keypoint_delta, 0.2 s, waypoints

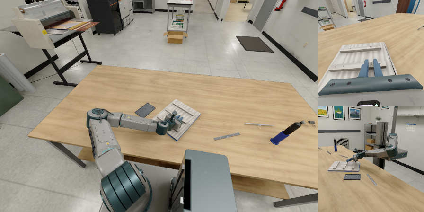R 153 727 569, 61 42 67, 74 0 -67, 14. Base. Head -80 47. Camera 784, 0 73 68, 100 0 0

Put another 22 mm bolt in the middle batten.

R489481504507501495504505492 B500500500
